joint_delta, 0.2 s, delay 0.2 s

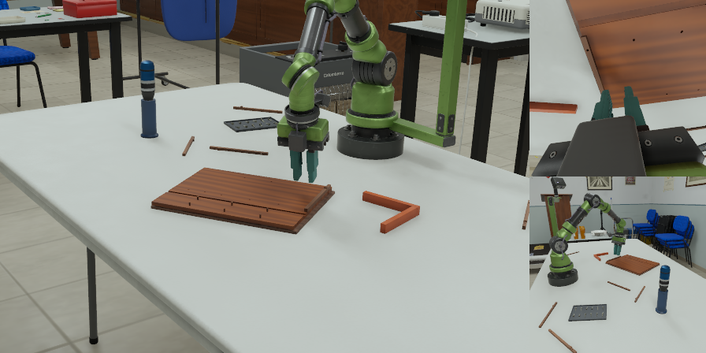R joints -16 40 19 88 -36 80 -18, 378 206 67, -19 -12 -97, 55 -83 0, 22. Camera 1341 1396 598, -55 -76 -33, -81 58 2

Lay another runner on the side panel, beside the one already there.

R608488481510495465366509
